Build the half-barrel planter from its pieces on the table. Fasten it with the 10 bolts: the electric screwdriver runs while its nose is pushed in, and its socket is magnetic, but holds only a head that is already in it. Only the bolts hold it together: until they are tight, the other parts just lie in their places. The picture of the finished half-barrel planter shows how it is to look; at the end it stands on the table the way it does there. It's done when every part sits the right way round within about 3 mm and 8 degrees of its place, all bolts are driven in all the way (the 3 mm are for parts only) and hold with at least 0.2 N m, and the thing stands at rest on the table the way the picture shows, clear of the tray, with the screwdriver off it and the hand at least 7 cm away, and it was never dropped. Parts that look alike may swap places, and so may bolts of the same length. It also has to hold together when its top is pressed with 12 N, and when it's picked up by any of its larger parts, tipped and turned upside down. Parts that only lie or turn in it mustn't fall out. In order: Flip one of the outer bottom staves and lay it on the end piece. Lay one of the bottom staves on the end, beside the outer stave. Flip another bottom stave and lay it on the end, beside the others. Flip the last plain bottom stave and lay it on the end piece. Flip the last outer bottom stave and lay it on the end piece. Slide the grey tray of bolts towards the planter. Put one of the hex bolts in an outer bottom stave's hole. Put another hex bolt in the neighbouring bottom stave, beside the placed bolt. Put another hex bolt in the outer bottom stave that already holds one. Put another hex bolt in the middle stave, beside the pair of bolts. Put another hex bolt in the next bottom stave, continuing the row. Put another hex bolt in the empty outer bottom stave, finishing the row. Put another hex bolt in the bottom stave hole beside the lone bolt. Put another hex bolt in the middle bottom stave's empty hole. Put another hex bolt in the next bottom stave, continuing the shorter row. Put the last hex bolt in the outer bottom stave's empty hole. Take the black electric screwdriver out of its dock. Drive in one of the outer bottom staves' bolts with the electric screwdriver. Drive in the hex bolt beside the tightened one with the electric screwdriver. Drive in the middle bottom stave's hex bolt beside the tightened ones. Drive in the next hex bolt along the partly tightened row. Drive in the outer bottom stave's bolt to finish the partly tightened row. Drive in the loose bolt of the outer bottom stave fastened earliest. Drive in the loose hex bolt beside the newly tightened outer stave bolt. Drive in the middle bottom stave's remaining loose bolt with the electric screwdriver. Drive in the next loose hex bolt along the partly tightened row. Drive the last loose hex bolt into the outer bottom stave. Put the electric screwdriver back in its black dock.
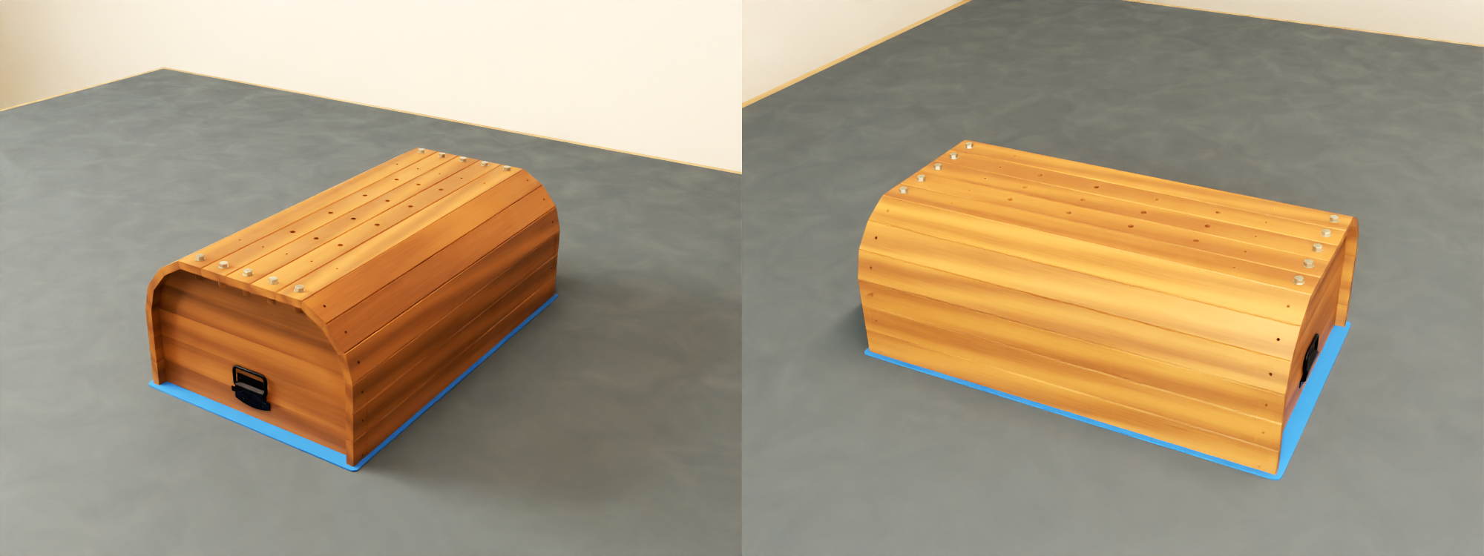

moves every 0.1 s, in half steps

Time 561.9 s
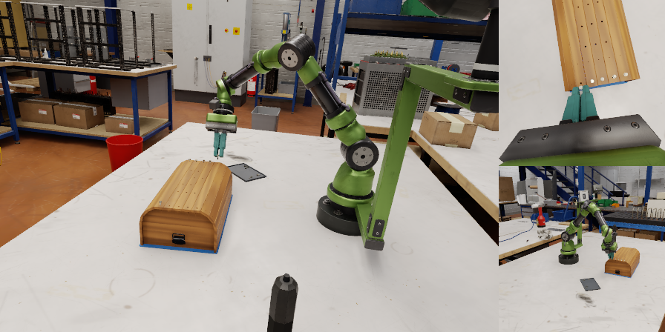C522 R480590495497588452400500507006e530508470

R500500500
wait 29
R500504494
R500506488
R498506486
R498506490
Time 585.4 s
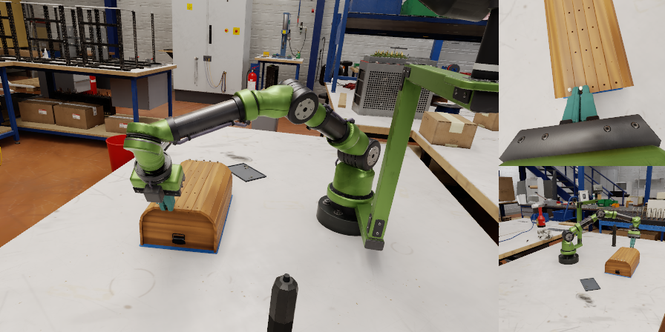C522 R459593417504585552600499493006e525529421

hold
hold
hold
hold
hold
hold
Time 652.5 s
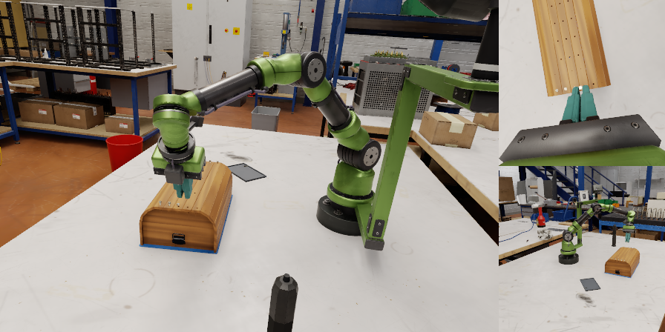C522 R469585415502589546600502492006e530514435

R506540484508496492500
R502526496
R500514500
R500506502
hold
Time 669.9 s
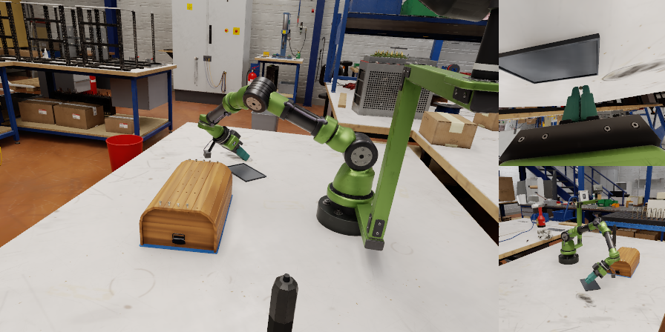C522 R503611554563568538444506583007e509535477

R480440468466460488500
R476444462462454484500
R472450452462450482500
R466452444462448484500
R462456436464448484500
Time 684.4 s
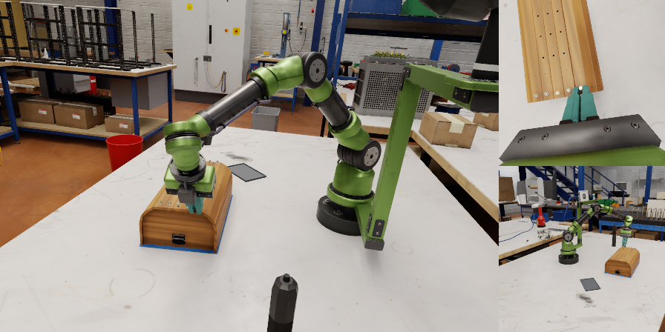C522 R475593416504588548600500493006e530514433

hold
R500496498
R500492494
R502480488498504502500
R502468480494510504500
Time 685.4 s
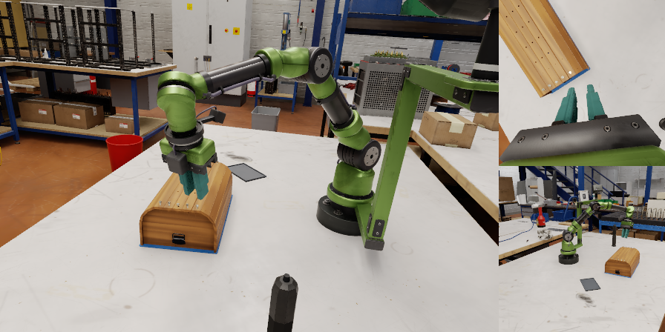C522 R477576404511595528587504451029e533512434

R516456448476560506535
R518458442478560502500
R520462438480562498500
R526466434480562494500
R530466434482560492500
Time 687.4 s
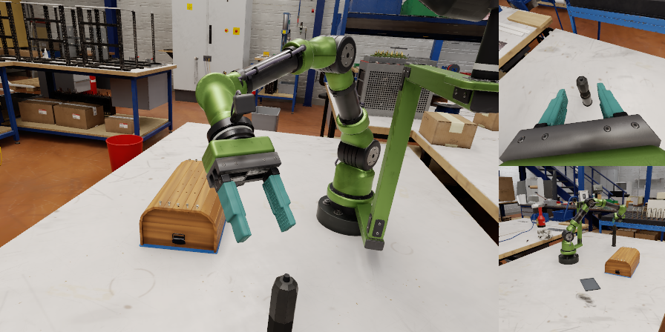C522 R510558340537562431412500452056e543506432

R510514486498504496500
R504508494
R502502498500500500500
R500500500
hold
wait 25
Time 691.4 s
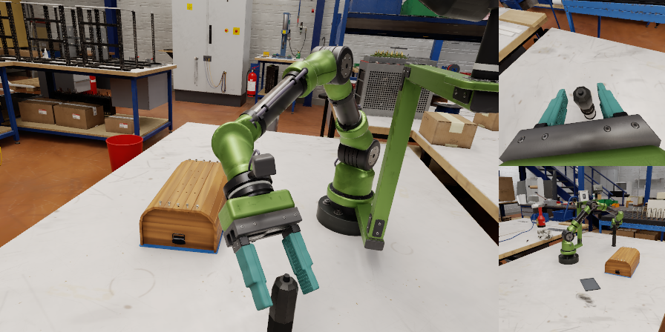C522 R517573328537562430411500454056e541511426

hold
R500498502500500500460
R500500502500500500460
R500500500500500500460
hold
R500500500500500500460
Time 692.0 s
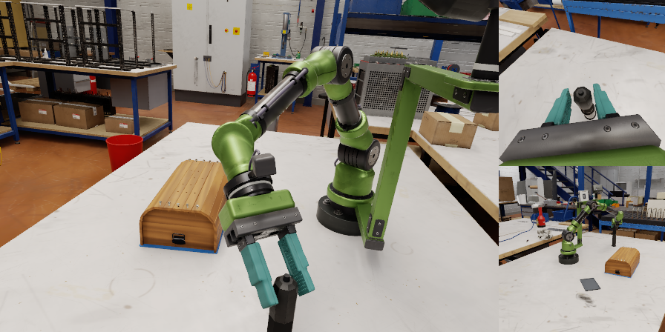C522 R517572328537562430411500454035e541511426

R500500500500500500465
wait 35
R500496500
R500486500
R500468500
R500442500e504488514
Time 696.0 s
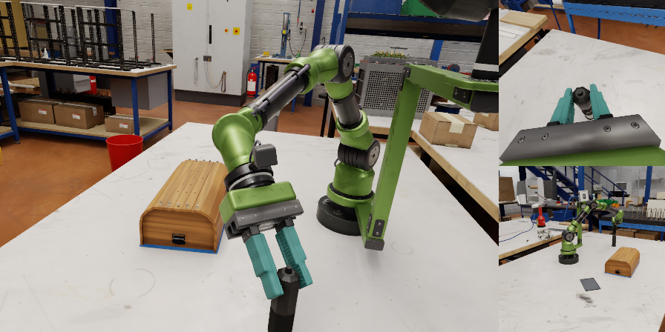C522 R517568328537562431411500454031e542510426

R498426500
R498412500
R498408500498502500500
R494408504498504500500
R482416516500506500500
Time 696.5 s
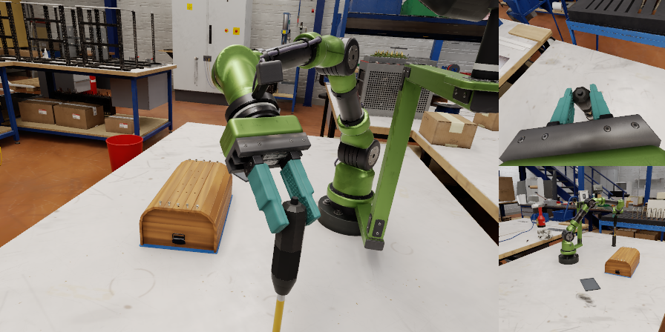C522 R515544329535562430410500455031e545506429

R466426532502510500500
R448438546502514502500
R436454558502516502500
R426468568500518500500
R424476574500516500500
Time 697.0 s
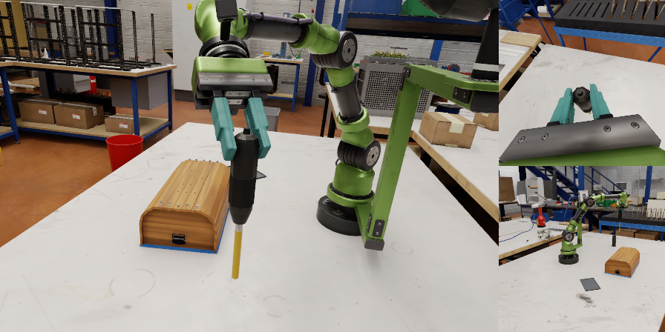C522 R499531344524563427405501469031e545503436

R426480578502514500500
R428484582502512500500
R430490584500512500500
R432496586500512502500
R436498586500512502500
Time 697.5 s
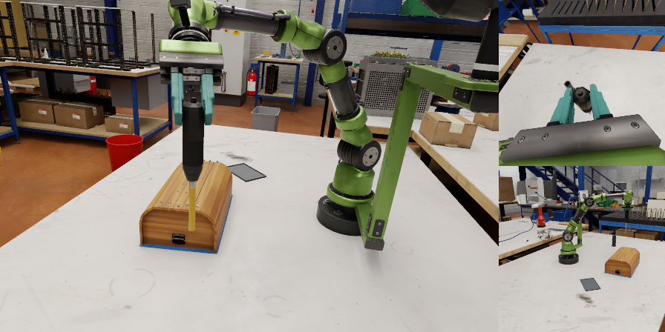C522 R480528368515564425402500480031e541502444

R440498586500512500500
R442500590498512500500
R444504594498512500500
R446508596500514500500
R446512594500514500500
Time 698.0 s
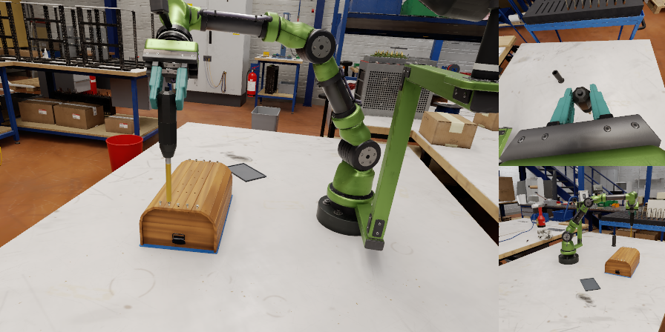C522 R464529393505564423400500493031e537503453

R448518592498514500500
R452528588496516500500
R460534578496516500500
R472538560498512500500
R482538538500508500500
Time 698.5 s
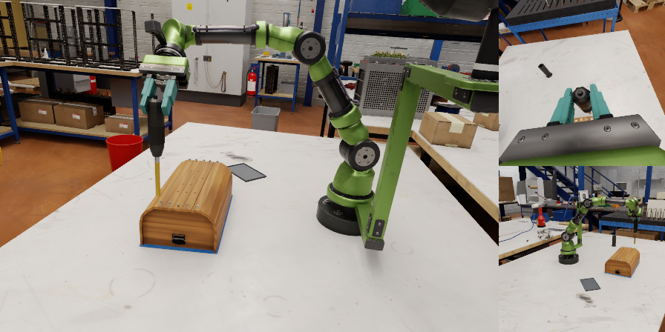C522 R454538414495561421400500506031e535504460

R492528518
R498516504
R500506500
R500502500
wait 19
R500500502
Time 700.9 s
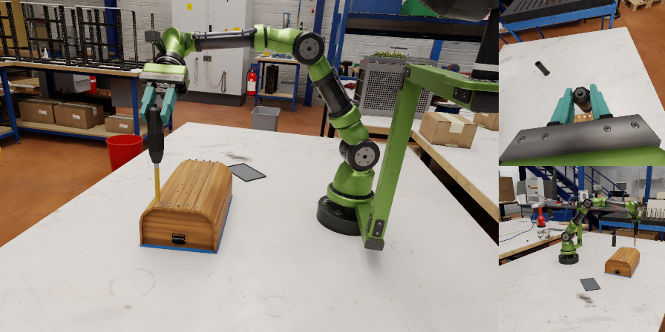C522 R453542415495562421400500507031e534504461

R500502510500500498500
R500504514
R500506512498500498500
R502506506
R500506502
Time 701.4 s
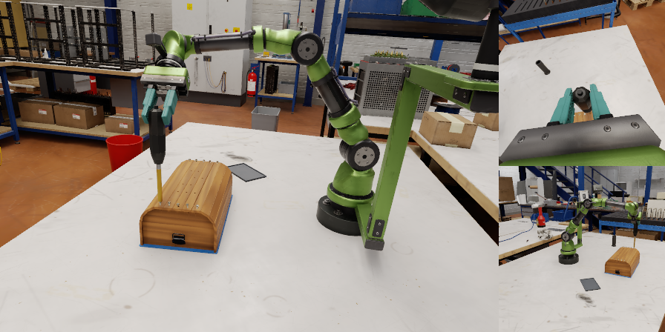C522 R453543418496561421400502507031e534504462

R500504498
hold
R502502496
R502504496
hold
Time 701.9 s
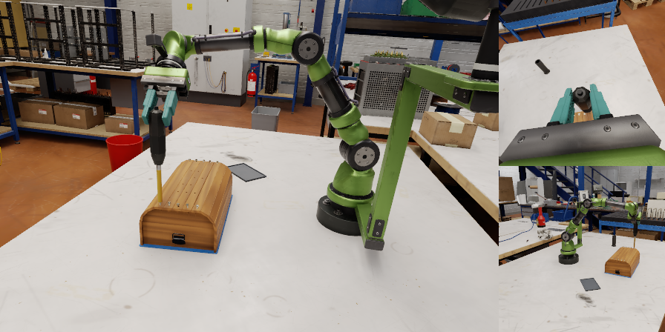C522 R453544417495562422400501507031e534504461

R500508498
hold
R500508500
hold
R500508498
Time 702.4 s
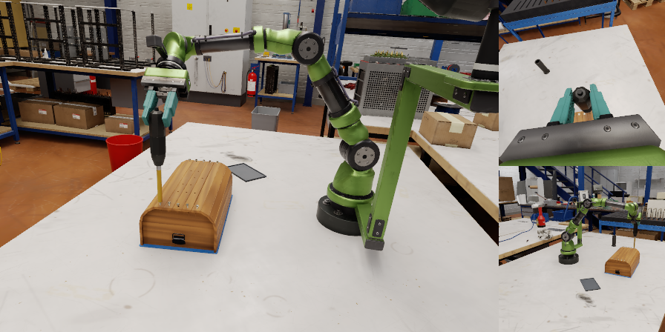C522 R453544417495562421400501507031e534504461

hold
R500510496
hold
R502510498
R502510498
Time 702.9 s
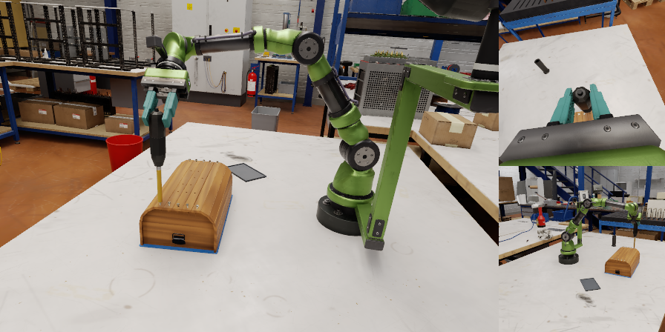C522 R453545417495562422400501507031e534504461

R500510498
hold
R500512498
hold
hold
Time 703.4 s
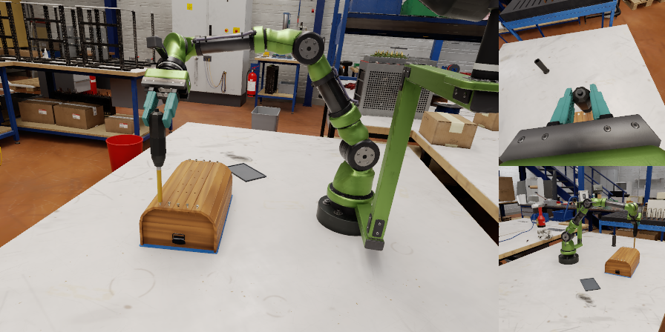C522 R453545417495562422400501507031e534504461

hold
hold
hold
hold
hold
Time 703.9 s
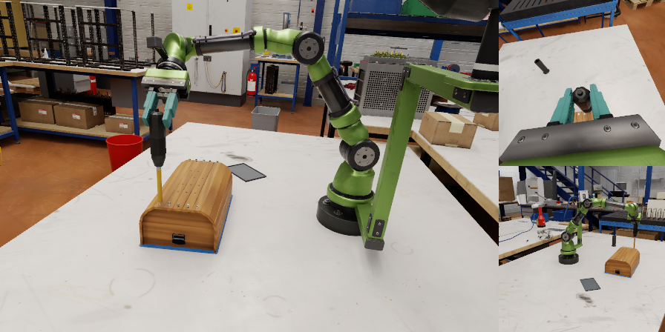C522 R453545417495562422400500507031e534504461

hold
hold
hold
hold
hold
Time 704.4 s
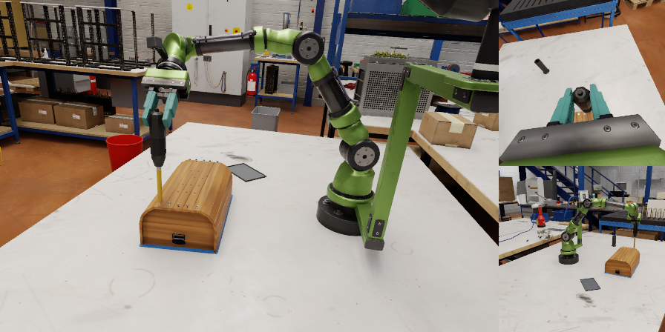C522 R453545417495562421400500507031e534504461

hold
hold
R500510498
R500502498
R500492498
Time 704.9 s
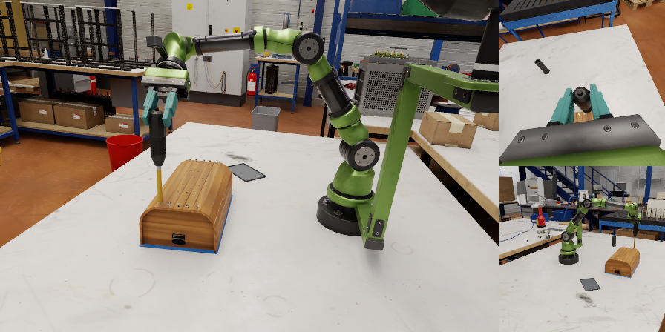C522 R453544417495562421400501507031e534504461

R500484496
R500482494
R500482490
R500490488
hold
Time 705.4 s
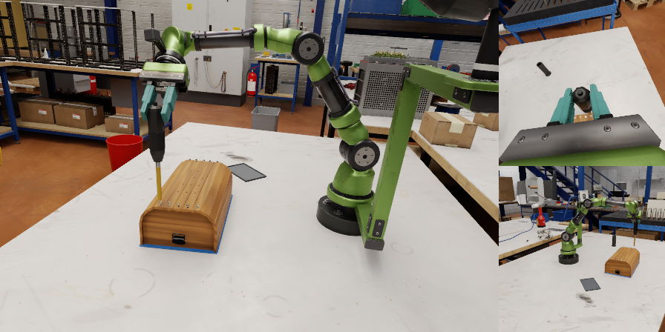C522 R453541415496561421400501506031e534504461

hold
R500498500
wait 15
R500502506
R500506512502502500500
R502510512
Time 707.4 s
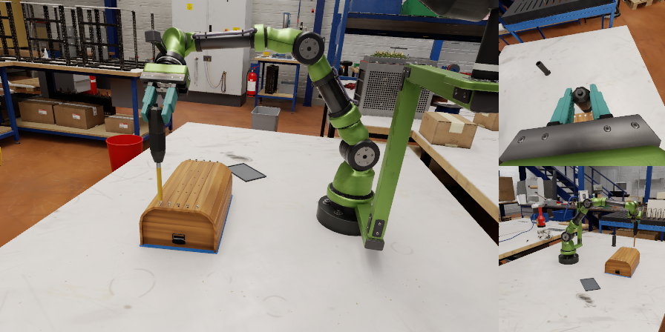C522 R454542416495562422400501507031e534504461

R502510508
R500506504
R500504502
R500504500
hold
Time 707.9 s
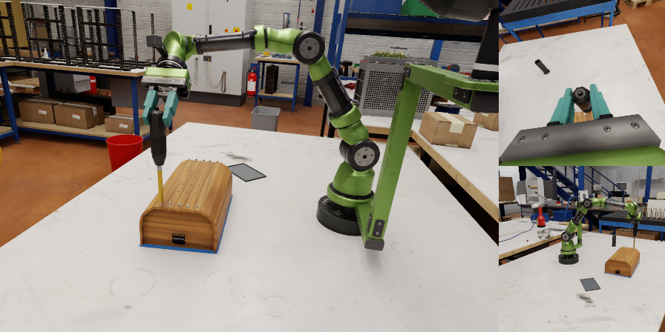C522 R454544417495562422400501507031e534504461

R500502498
hold
R500504500
hold
R498506500
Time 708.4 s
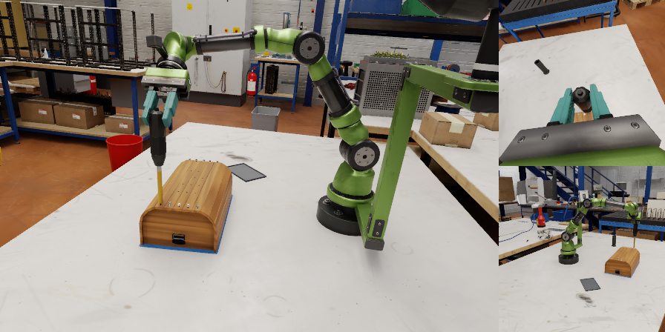C522 R454544417495562422400501507031e534504461

R498508500
hold
hold
R500508500
R500510500
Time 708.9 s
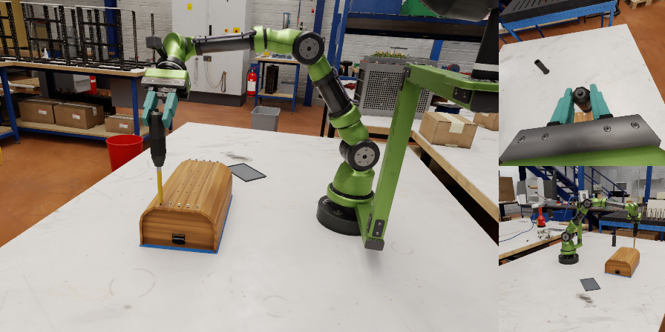C522 R453545417495562422400501507031e534504461

hold
R500510500
hold
R500510500
hold
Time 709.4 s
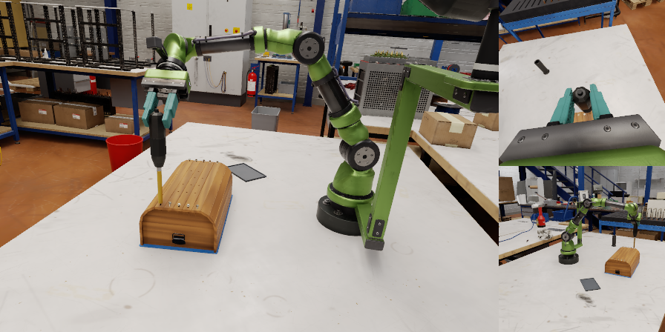C522 R454545417495562421400501507031e534504461

hold
hold
hold
hold
hold
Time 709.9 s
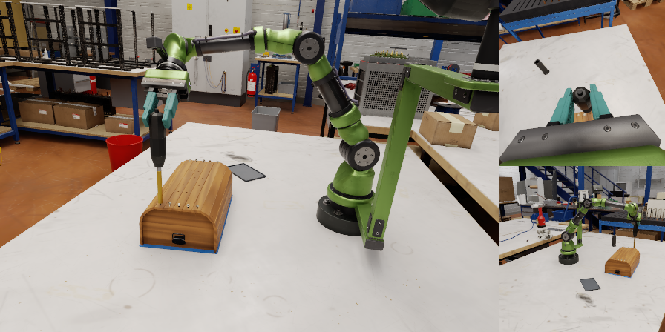C522 R453545417495561421400501507031e534504461

hold
hold
hold
hold
hold
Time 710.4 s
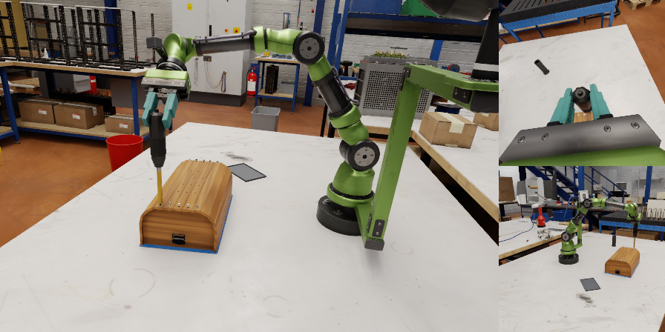C522 R453545417495562421400501507031e534504461

hold
hold
hold
R500504500
R500498500
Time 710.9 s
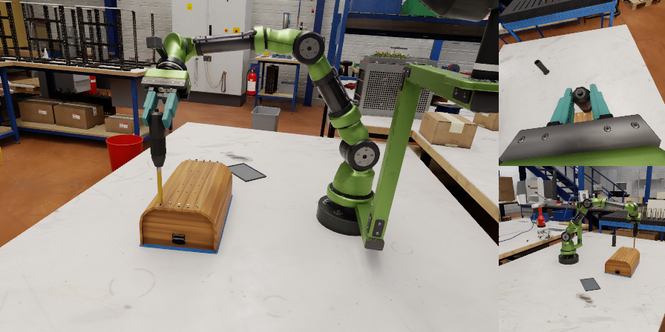C522 R453545417495562421400501507031e534504461

R502488498
R502482496
R500478490
R498488486
R500494490498500500500
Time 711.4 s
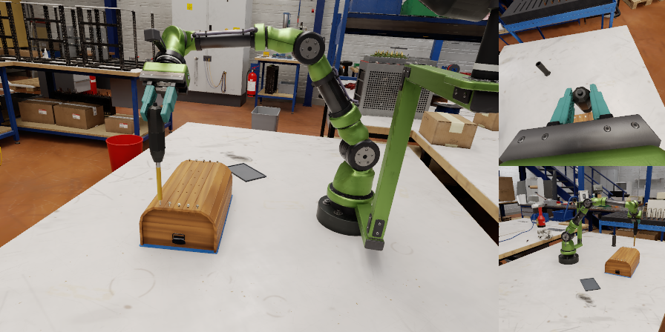C522 R453541415495562422400502507031e534504460

hold
R500498500
hold
hold
hold
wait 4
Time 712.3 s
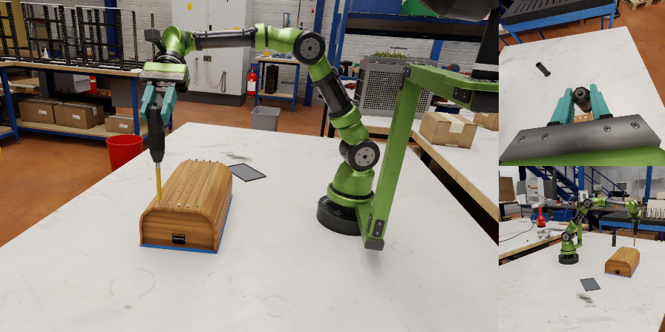C522 R453541415495562422400501507031e534504460

hold
hold
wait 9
R500502508
R498508514
R498510514
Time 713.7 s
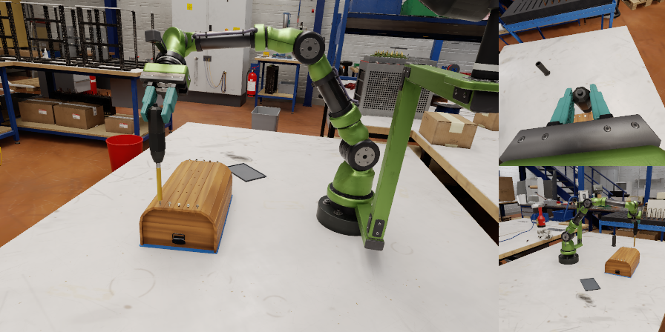C522 R453542416495562422400501507031e534504461

R498508510
R498508508
R498512504
R500512502
R500510500
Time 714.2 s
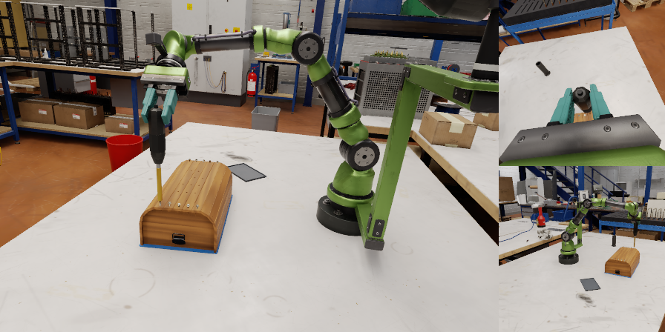C522 R453543417495561421400501507031e534504462

R500510500
R502506498
R502502500
R500504500
R500506500
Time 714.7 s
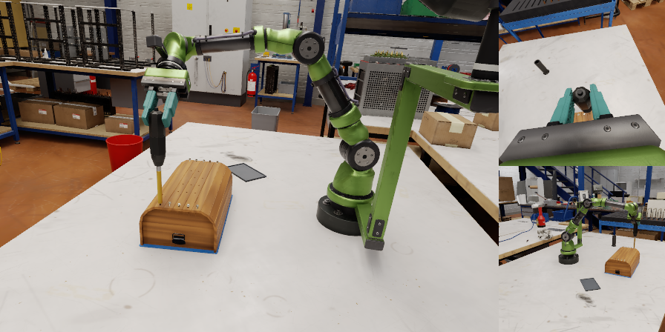C522 R453544417495562421400501507031e534504461

hold
R500506500
hold
R502508498
hold
